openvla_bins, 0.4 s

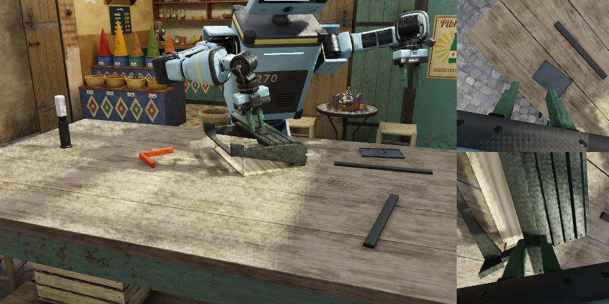R 93 -85 1350, 22 90 37, 92 -31 22, 22. L 660 -244 1483, 7 100 7, -97 8 -23, 44. Base. Camera 498, -1 -95 -32

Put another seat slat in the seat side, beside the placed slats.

127 129 130 128 128 128 1 128 128 128 128 128 128 103 128 128 128
